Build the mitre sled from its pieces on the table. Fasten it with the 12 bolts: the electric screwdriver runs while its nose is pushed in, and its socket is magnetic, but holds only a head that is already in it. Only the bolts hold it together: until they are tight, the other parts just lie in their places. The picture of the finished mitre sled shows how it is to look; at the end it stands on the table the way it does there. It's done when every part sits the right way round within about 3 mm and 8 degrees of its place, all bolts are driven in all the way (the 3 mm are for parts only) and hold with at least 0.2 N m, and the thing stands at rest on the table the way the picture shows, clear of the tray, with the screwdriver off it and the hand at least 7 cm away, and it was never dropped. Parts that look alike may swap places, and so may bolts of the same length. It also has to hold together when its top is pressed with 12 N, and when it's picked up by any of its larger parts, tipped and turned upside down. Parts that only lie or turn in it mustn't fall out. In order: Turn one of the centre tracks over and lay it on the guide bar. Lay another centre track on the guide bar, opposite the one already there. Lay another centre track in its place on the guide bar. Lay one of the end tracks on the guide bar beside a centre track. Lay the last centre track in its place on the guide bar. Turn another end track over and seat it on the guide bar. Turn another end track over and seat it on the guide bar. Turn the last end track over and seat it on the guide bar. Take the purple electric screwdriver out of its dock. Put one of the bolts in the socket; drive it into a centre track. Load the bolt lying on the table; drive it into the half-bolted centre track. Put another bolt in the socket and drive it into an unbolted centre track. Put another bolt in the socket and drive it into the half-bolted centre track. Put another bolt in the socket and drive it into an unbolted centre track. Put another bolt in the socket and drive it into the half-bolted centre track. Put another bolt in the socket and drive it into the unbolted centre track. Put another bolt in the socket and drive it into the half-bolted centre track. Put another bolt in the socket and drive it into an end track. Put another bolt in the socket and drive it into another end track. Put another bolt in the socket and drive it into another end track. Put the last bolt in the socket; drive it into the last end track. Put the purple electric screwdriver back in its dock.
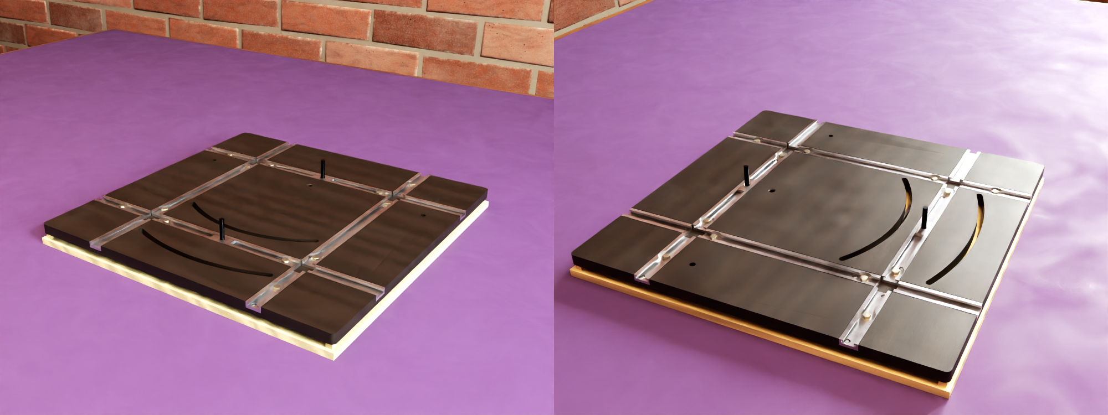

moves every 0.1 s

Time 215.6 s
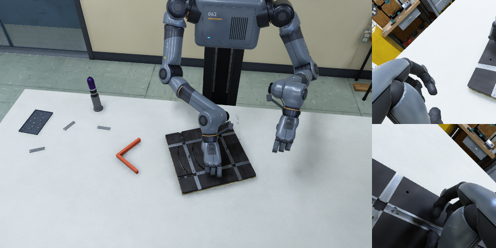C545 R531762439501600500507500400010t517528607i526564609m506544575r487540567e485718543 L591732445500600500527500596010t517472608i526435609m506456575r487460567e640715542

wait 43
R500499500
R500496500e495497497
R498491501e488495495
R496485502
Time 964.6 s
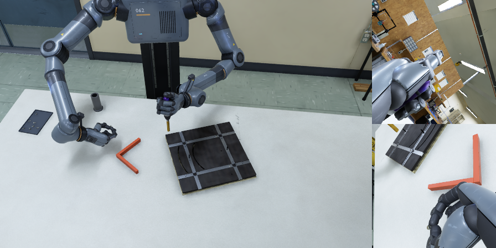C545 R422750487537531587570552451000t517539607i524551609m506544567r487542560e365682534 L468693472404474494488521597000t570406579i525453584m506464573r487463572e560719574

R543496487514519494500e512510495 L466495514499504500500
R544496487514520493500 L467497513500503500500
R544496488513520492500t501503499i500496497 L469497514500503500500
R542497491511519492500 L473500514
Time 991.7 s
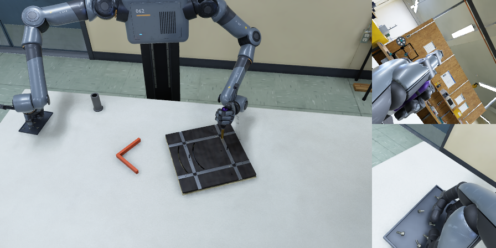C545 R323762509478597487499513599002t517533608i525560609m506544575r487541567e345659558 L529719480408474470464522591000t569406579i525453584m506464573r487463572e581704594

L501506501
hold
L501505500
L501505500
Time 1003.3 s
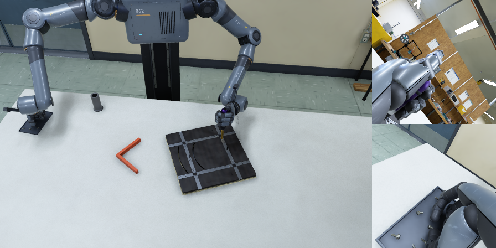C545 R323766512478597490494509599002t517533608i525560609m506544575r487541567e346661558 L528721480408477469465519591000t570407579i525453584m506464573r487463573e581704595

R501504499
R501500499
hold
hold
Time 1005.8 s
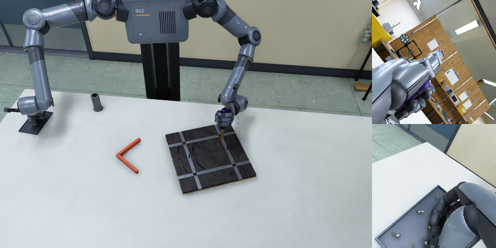C545 R323767512478597490494509599000t517539607i524551609m506544568r487541560e346662558 L528721480408477469465519591000t570407579i525453584m506464573r487463573e581704595

hold
hold
R500498500
R500496500
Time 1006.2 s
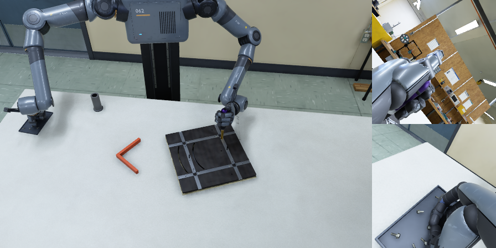C545 R323766512478597490494509599000t517539607i524551609m506544568r487542560e346661558 L528721480408477469465519591000t570407579i525453584m506464573r487463573e581704595

R501494499 L502504500
R503491499500501500500 L502503500
R507489498499505501500 L502502501
R512489497498509503500 L502500501
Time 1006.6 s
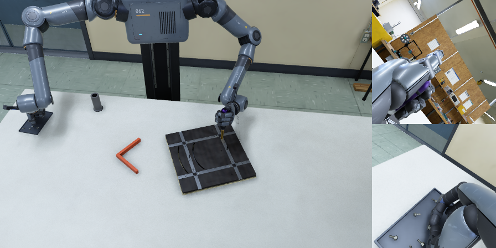C545 R324763511477597490497509600000t517539607i524551609m506544568r487542560e345659559 L528721479408477469464519592000t570407579i525453584m506464573r487463573e581703595

R518490496497514505500i500496497 L501495501
R524493495497520506500 L501490501
R529495493497524507500 L499484501
R532496492497526508500 L496483501
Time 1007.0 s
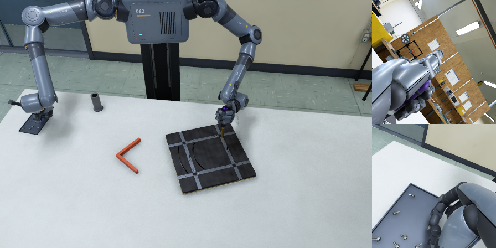C545 R334759509466594494523515596000t517539607i524551609m506544568r487542560e346659557 L529717480408476468464518592000t570406579i525453584m506464573r487463572e582702597

R533496491498527509500 L493482501500501499500
R533496491498528509500 L491481500
R533496490499528509500 L486482500500502500500
R532497490501528510500 L480483500500502500500
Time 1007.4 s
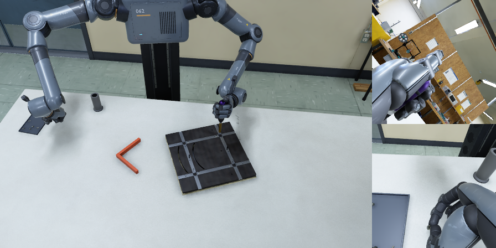C545 R348757505453588509558523578000t517539607i524551609m506544568r487542560e348663552 L524709480407477470466518592000t570406579i525453584m506464573r487463572e583701598

R532497489502528510500 L476485500500503500500
R532497489502528509500 L474488501500503500500
R532498490504528508500e510508483 L472489502499503500500
R531498490505527508500 L471490502499504499500
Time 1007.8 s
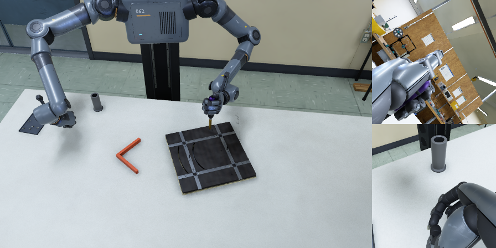C545 R363756501450580534582530549000t517539607i524551609m506544568r487542560e352668545 L513703480406476474470518594000t570406579i525453584m506464573r487463572e580705597

R531497490505527508500 L469491501499504499500
R530497491506527507500 L468492501500504500500
R529498491507528507500 L468492501500504500500
R529497491507528506500 L468492500499504499500
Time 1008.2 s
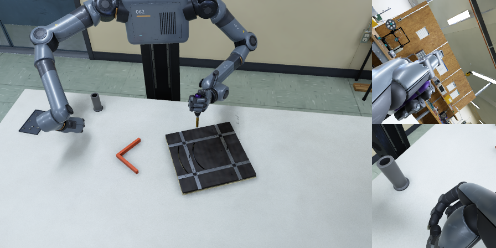C545 R378754497464569563592538511000t517539607i524551609m506544568r487542560e358673538 L497699481405475481476519595000t570406579i525453584m506464573r487463572e575711591

R531497492508527505500 L468492500499504499500
R533497491509527504500 L468493501500504500500
R536497490511526504500 L469493501500504500500
R538497490512525503500e513507489 L468493502499504500500
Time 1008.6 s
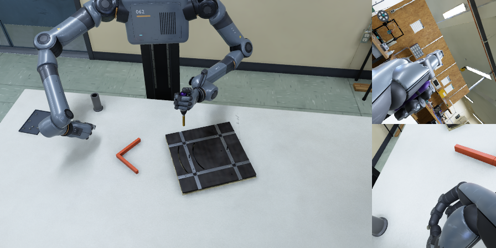C545 R392752494486558580588544484000t517539607i524551609m506544568r487542560e361676535 L484697481404475487481519596000t570406579i525453584m506464573r487463572e571715587

R542497489513524502500 L468492501499504499500
R545497488514523500500 L468493500500504499500
R546497488514523499500 L467492500500504500500
R545496489514523498500 L467491500499504500500
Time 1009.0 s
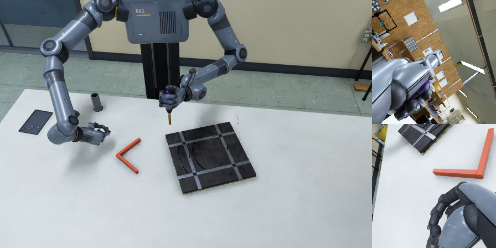C545 R413750489516539591579551464000t517540607i524551609m506544568r487542560e367680530 L470693482404474493487520597000t570406579i525453584m506464573r487463572e563719581

R545497489514523497500e509509496 L468493500499503499500
R545498489514523496500 L470497501500503499500
R545497488513523494500 L473500502
R545497488513523493500 L476501501500502500500
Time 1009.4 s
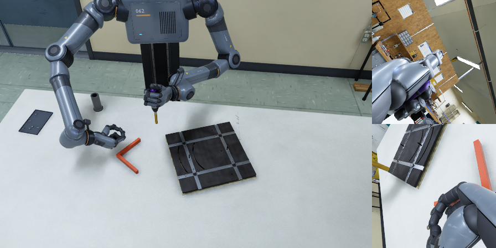C545 R434748483549517586567555451000t517540607i524551609m506544568r487542560e371685529 L456692482404474497492521597000t570406579i525453584m506464573r487463572e554723577

R544496491512522492500e501510505 L478502501
R542496495510520492500 L481503501
R536497499507517493500e496516514 L486505501
R531496502505513495500 L492505501499500499500
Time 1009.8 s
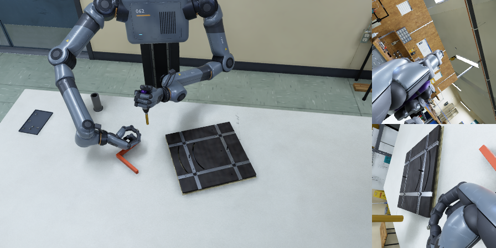C545 R453746479572497569558557441000t517540607i524550609m506544568r487542560e372691532 L448694482404474499493521598000t570406579i525453584m506464573r487463572e548725575

R523496504503508497500 L496503501
R516497505501504498500 L498502500
R509499505 L498503500
R504499504
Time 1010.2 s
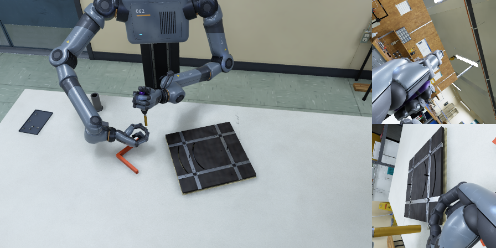C545 R461744481577493563555557439000t517540607i524550609m506544568r487542560e371693535 L447695482403474499493521597000t570406579i525453584m506464573r487463572e547725575

R501499502
L500500500
R501499501
hold
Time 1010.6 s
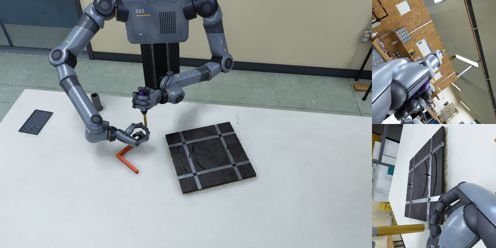C545 R461744481577493563555556439000t517540607i524550609m506544568r487542560e370693535 L446696482403474499493521597000t570406579i525453584m506464573r487463572e547725575

hold
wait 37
L500500501
L500501501
L500502501500501499500
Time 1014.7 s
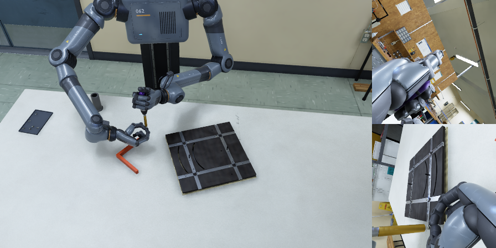C545 R461744481577493563555556439000t517540607i524550609m506544568r487542560e370693535 L446696483403474499493521597000t570406579i525453584m506464573r487463572e547725575

L500503500
L501502500
L500501500
L500500501500500499500
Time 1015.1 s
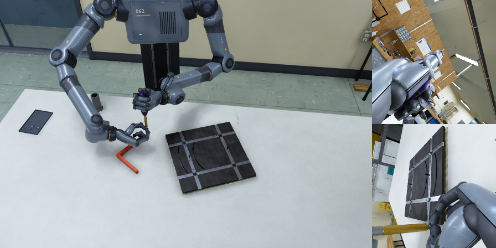C545 R461744481577493563555556439000t517540607i524550609m506544568r487542560e370693535 L447697482403474500494521598000t570406579i525453584m506464573r487463572e548725574

hold
hold
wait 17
L500500500
L500501500
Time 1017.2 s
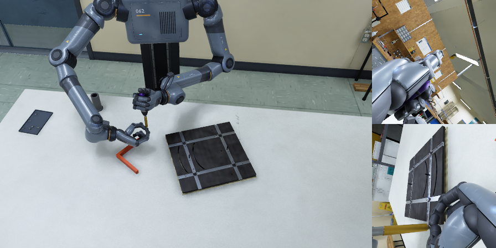C545 R461744481577493563555556439000t517540607i524550609m506544568r487542560e370693535 L447697483403475500494521598000t570406579i525453584m506464573r487463572e548725574

L500501500
L500501500
L500500501
L500500502
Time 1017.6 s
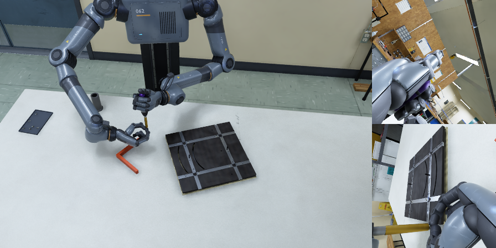C545 R461744481577493563555556439000t517540607i524550609m506544568r487542560e370693535 L447698483403475500494521598000t570406579i525453584m506464573r487463572e548724574

hold
L499500501
L499500500
L499500499
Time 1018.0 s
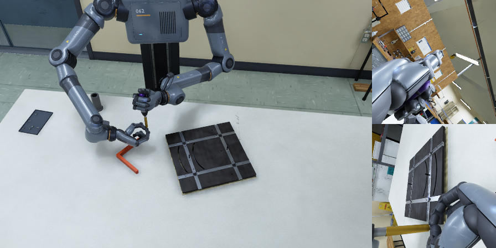C545 R461744481577493563555556439000t517540607i524550609m506544568r487542560e370693535 L446698483403475500494521597000t570406579i525453584m506464573r487463572e548725574

L500500498
L501499498
L502499500
L502500501500500500500
